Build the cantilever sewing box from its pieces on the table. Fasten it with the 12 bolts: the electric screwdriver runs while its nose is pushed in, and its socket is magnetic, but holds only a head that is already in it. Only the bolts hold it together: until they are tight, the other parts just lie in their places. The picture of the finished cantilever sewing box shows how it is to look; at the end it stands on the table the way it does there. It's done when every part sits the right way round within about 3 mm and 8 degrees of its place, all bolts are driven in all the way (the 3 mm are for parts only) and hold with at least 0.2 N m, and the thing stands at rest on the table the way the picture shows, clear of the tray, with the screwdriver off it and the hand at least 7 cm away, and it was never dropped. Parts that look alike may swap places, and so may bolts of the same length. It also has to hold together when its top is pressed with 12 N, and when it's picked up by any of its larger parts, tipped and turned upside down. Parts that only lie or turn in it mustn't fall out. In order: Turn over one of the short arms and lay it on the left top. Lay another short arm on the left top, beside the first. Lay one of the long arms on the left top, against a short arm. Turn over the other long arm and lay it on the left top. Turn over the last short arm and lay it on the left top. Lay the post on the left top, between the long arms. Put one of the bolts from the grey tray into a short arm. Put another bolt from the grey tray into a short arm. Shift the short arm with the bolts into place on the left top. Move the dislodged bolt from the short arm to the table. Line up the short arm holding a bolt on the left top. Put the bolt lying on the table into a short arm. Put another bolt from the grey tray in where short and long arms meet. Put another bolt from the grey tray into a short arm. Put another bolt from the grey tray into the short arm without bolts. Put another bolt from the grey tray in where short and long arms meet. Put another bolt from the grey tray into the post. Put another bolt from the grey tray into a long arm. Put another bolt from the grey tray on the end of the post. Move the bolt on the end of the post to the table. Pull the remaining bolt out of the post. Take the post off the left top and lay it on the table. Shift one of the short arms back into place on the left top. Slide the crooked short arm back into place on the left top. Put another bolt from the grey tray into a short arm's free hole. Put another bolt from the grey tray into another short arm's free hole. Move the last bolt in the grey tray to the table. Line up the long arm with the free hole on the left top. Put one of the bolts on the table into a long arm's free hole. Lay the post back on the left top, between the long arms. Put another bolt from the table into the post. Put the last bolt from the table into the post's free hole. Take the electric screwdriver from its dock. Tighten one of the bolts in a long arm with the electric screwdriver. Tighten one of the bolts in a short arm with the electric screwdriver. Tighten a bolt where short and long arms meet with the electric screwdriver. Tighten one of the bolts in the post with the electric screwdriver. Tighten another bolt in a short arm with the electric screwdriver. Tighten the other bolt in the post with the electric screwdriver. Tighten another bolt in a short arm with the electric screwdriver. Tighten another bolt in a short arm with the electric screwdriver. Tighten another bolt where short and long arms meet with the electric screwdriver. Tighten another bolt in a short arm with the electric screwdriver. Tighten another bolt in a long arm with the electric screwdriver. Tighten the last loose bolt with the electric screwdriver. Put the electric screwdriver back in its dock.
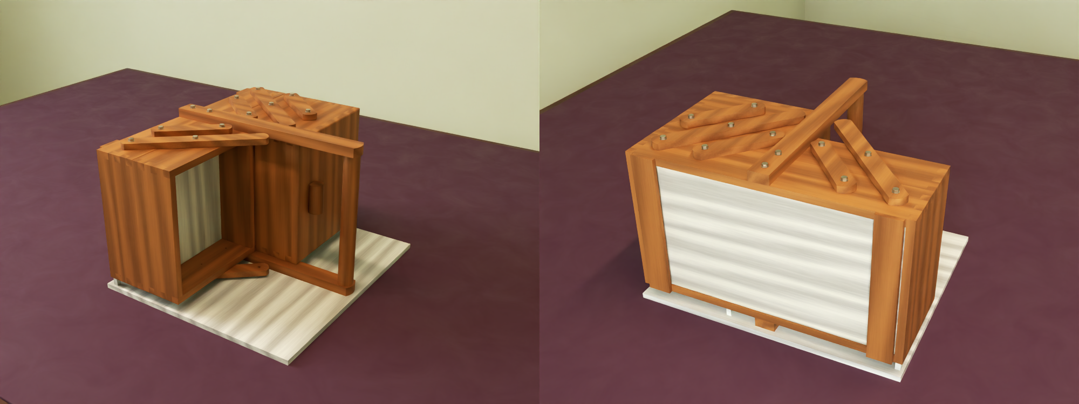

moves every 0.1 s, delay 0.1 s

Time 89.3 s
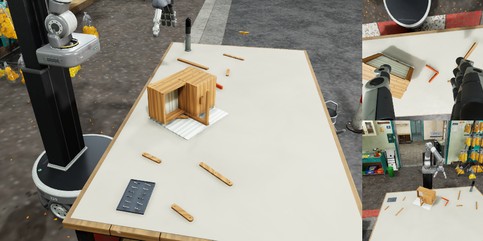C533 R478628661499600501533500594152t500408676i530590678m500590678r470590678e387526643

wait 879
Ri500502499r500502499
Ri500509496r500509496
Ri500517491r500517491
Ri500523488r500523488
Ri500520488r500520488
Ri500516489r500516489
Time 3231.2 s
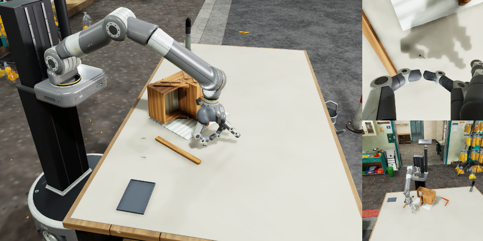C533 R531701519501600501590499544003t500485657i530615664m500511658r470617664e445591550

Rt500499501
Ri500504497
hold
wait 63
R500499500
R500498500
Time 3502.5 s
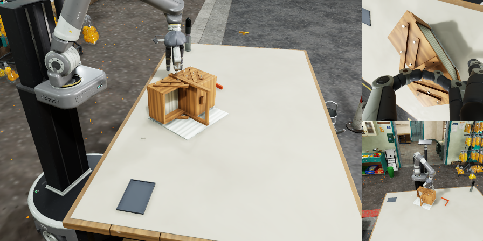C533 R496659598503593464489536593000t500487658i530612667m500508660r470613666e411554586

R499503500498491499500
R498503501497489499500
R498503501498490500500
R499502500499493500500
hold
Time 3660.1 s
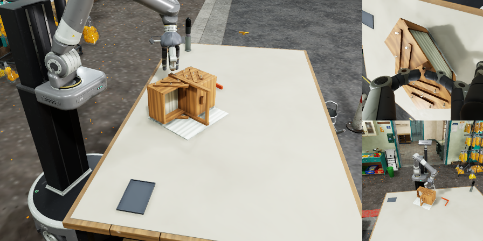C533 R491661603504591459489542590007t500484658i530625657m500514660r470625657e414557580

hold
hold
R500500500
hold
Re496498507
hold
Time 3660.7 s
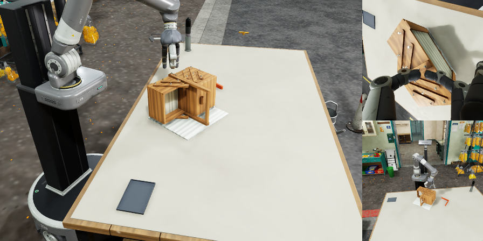C533 R491659603504591459489542590007t500484658i530625657m500514660r470625657e413557581

hold
hold
hold
hold
hold
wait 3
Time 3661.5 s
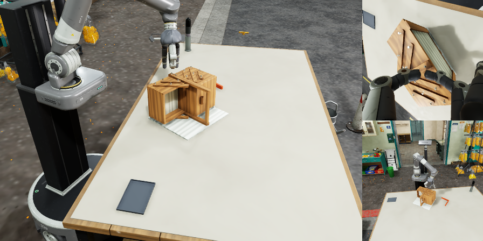C533 R491659603504591459489542590007t500484658i530625657m500514660r470625657e412556583

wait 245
R499499500
R499497500
R500494500
R501489500
R501483500501500500500
R500478500502500500500t500493500m500507500
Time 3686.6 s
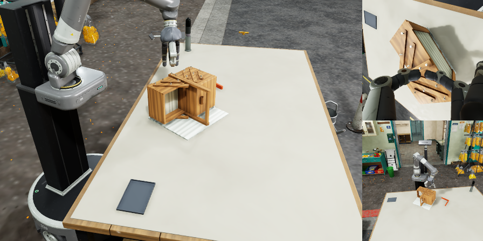C533 R491655603504591459489541590007t500484658i530625657m500514660r470625657e411556583

R500477500505500501500t500490500m500510499
R500480499508500502500m500509500
R500485497511500502500m500505500
R499488497514501502500
R500490498516501502500
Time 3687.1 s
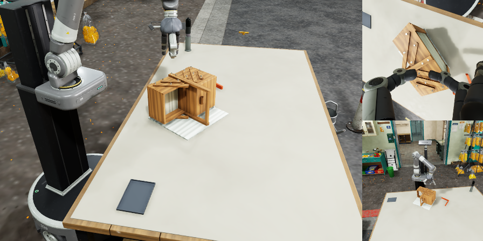C533 R491645603502596473488527596026t500475658i530625657m500523660r470625657e404553582

R501491498515500501500
R501493498514500501500
R499494499511500501500
R500497498507500501500
R500498499504500501500
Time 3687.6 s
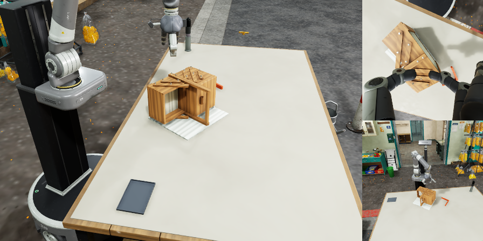C533 R491640603500600497488503599027t500474658i530625657m500524660r470625657e398551578

hold
R500500500501500500500
hold
hold
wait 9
Re503494497
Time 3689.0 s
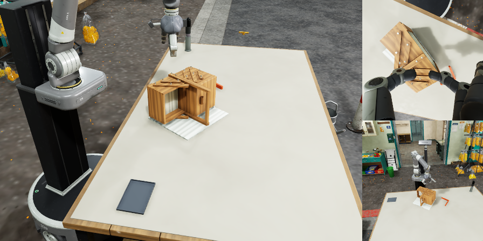C533 R491640603500600500488500599027t500474658i530625657m500524660r470625657e398551578

R500501500e504489496
Re505487497
Re505486498
Re505484497
Re506483497
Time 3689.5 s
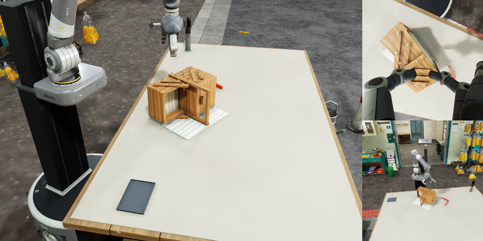C533 R491640603499600500488500599027t500474658i530625657m500524660r470625657e400546576

R500500499e506483497
Re506483497
Re506484497
Re506486497
R499499500e505488497
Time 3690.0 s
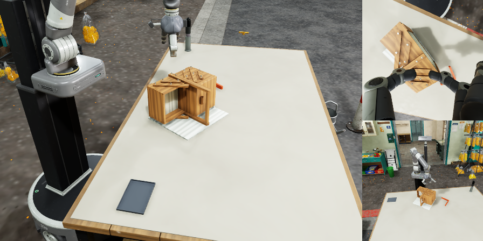C533 R491640603499600500488500599027t500474658i530625657m500524660r470625657e403536574

hold
Re503494499
hold
hold
hold
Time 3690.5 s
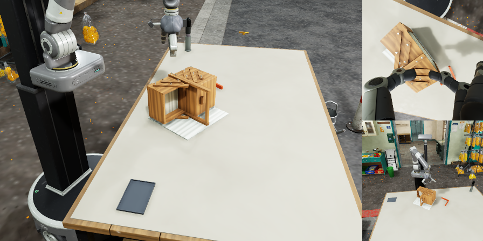C533 R491640603499600500488500599027t500474658i530625657m500524660r470625657e405532573

hold
hold
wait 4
B500500498
R500500497500501500500 B500500493
R501500492500502500500 B500500485
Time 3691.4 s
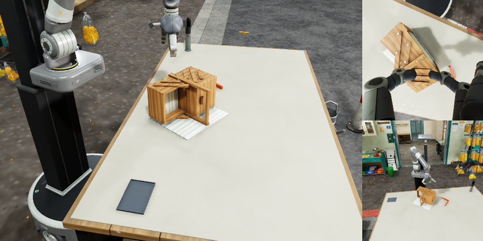C533 R491640602499600500489500599027t500474658i530625657m500524660r470625657e405532573

R501500487500503500500 B500500477
R500499485500503500500 B500500468
R499499484501503500500 B500500461
R499500483501503500500 B500500454
R498500484500503500500 B500500447
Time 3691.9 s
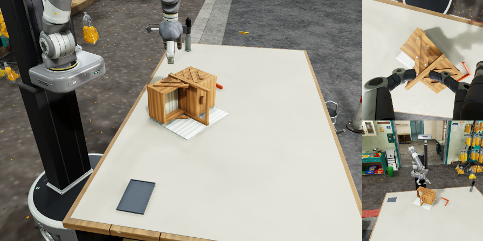C533 R490640579500600501506499600027t500474658i530625657m500524660r470625657e401532567

R498500486500503500500 B500500441
R497499487500503500500 B500500436
R497500488500503500500 B500500432
R496500490500503500500 B500500428
R496500492 B500500424
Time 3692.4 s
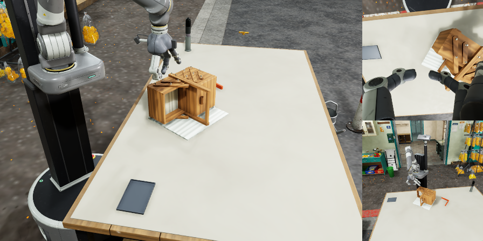C533 R480640541500600501535499594027t500474658i530625657m500524660r470625657e392531557

R496499493500501500500 B500500421
R497500494500501500500 B500500420
R498500496500501500500 B500500420
B500500420
R499500500 B500500421
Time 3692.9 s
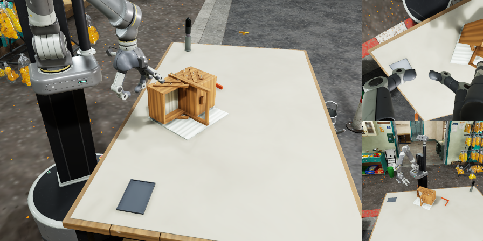C533 R455640503500600501564499577027t500474658i530625657m500524660r470625657e378531548

R500500501 B500500423
R502500502 B500500427
R504500504499499500500 B500500430
R505499504499498500500 B501500434
R507499505500498500500 B501500439
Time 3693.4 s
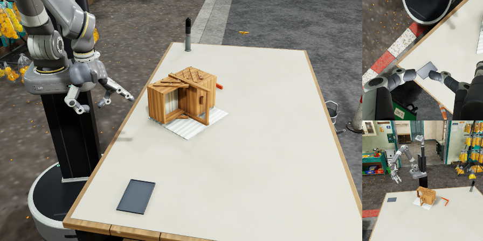C533 R426640480500600501583499556027t500474658i530625657m500524660r470625657e364531544

R509500505500498500500 B500500446
R510500505500498500500 B500500452
R511500506500497500500 B500500459
R512500505500497500500 B500500466
R514500506500497500500 B500500474
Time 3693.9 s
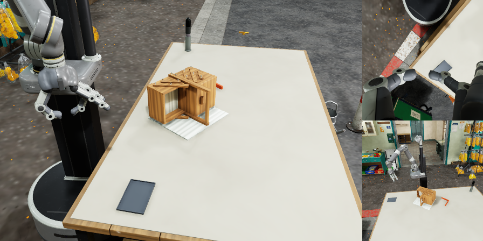C533 R409640471500600501590499544027t500474658i530625657m500524660r470625657e355531543

R514499507500497500500 B500500482
R515500507500497500500 B500500490
R515500507500496500500
R513500506
R509500504500498500500
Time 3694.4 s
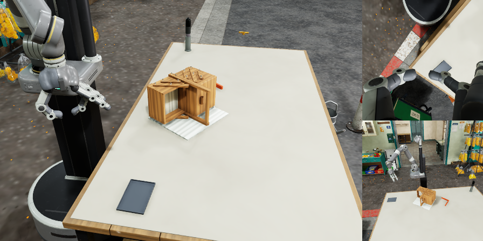C533 R411640472500600501589499545027t500474658i530625657m500524660r470625657e353532543

R505500502
R502500501
hold
hold
hold
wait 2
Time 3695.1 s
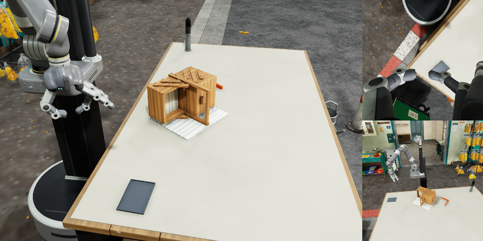C533 R413640473500600501589499546027t500474658i530625657m500524660r470625657e354532542

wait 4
B495500499
R499500500 B487500497
R498499501 B477500496
R497499500500501500500 B467500494
R497499500 B459500492
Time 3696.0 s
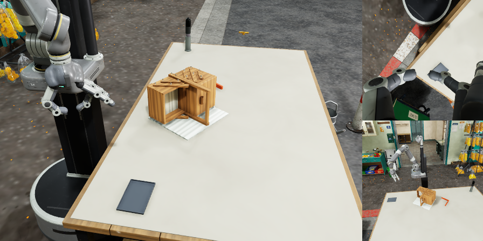C533 R412640480500600501589499545027t500474658i530625657m500524660r470625657e355532548

R497499500 B451500490
R497500500499501500500 B445501489
R497500500 B440501488
R497499499 B436501489
R500499500 B434501489
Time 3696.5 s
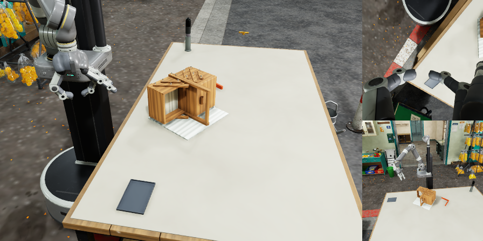C533 R410640506501600501592499540027t500474658i530625657m500524660r470625657e357532576

R500500501 B434501488
R499500500 B435501488
B437500489
R501500500 B442500490
B448500489
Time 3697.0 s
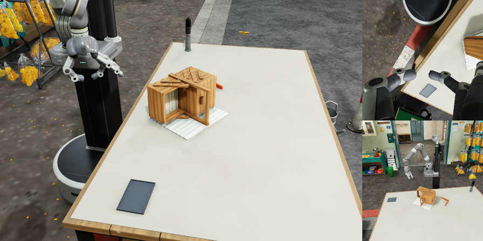C533 R412640540501600501593499536027t500474658i530625657m500524660r470625657e362532612

B454500490
R501500499 B462500492
R502500500 B471500494
R503501500501499500500 B481500496
R504501500 B491500498
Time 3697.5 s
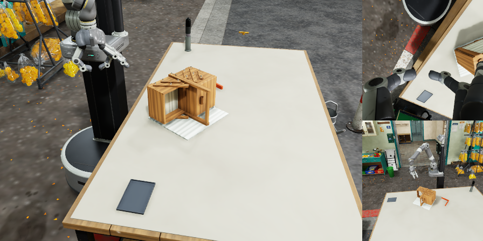C533 R414640560500600501594499533027t500474658i530625657m500524660r470625657e366532636

R504500500500499500500 B498500502
R505500501500498500500 B501500507
R508500503500498500500 B501500513
R511500504500498500500 B500500519
R512500504500498500500 B500500525
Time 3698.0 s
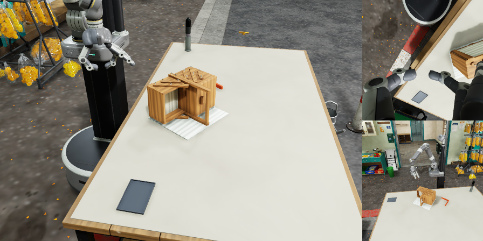C533 R421640563501600501592499539027t500474658i530625657m500524660r470625657e368532637

R511500504500498500500 B500500530
R510500504500497500500 B500500535
R510500505500497500500 B500500540
R510500506500498500500 B500500546
R510500506500498500500 B500500551
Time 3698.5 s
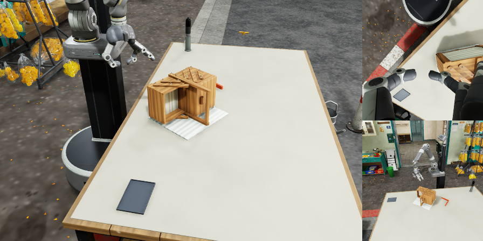C533 R443640573500600501584499555027t500474658i530625657m500524660r470625657e376532635

R509499506500497500500 B500500555
R508499506 B500500559
R507500506500498500500 B500500563
R506500506500498500500 B500500567
R505500505500498500500 B500500571
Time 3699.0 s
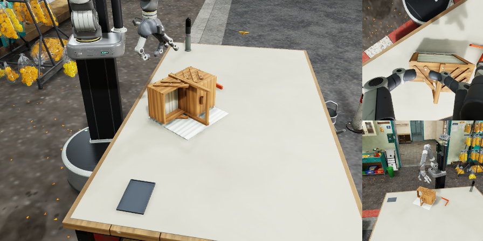C533 R472640595500600501566499575027t500474658i530625657m500524660r470625657e390533636

R505500505 B500500574
R504500506500499499500 B500500576
R503500505500499499500 B500500578
R502499504500499500500 B500500580
R502499504500499500500 B500500581
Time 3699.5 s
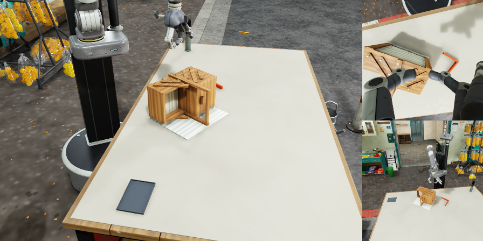C533 R497640631500600501539499592027t500474658i530625657m500524660r470625657e405533643

R501500503 B500500582
R500500502500499500500 B500500583
R500500502 B500500584
B500500583
B500500583
